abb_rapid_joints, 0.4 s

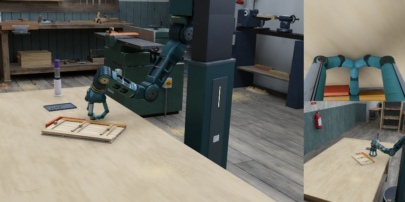R joints -81 30 92 -43 -110 -115, 224 431 -4, 0 0 -100, -100 6 0, 2, tips 0 -9 135, 8 5 134, -7 4 135. Torso joints 527. Base. Camera -1281 1561 593, 68 -68 -26, -70 -71 3
MoveAbsJ [-80.6,29.5,91.6,-43.0,-109.6,-115.2], vmax, fine, tool0;
g_MoveTo 1.6;
Set_thumb [0.0,-9.4,135.0];
Set_index [8.1,4.6,134.5];
Set_middle [-7.5,4.3,134.6];
Set_torso [527.2];
Set_base [0.0,0.0,0.0];

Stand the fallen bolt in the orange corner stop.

MoveAbsJ [-80.6,29.8,92.1,-43.2,-110.3,-115.9], vmax, fine, tool0;
g_MoveTo 0.3;
Set_thumb [0.0,-8.6,134.6];
Set_index [5.0,3.6,132.5];
Set_middle [-4.5,4.3,132.6];
